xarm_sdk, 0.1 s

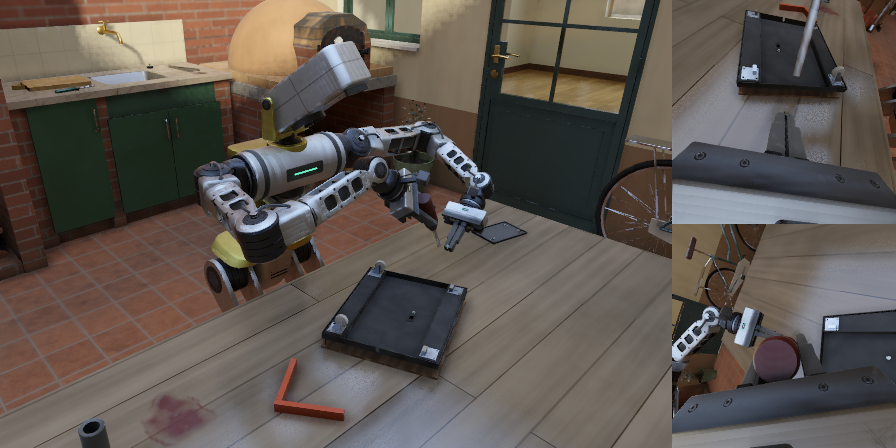R 405 135 231, 25 74 -63, 61 -62 -48, 35. L 380 271 89, 14 -81 -57, -98 -18 1, 2. Base. Camera 1088 -810 748, -66 62 -43, 68 73 1
right.set_servo_cartesian([404.6, 135.1, 231.1, -142.2, -37.7, 19.3])
right.set_gripper_position(269)
left.set_servo_cartesian([380.0, 271.3, 88.7, 178.6, -55.2, -78.7])
left.set_gripper_position(12)
base.move(0.0, 0.0, 0.0)

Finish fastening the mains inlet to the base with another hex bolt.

right.set_servo_cartesian([404.4, 134.7, 232.0, -141.8, -38.0, 19.0])
right.set_gripper_position(192)
left.set_servo_cartesian([383.8, 244.0, 92.8, 180.0, -58.9, -80.1])
left.set_gripper_position(0)
base.move(-0.1, 0.0, 0.0)
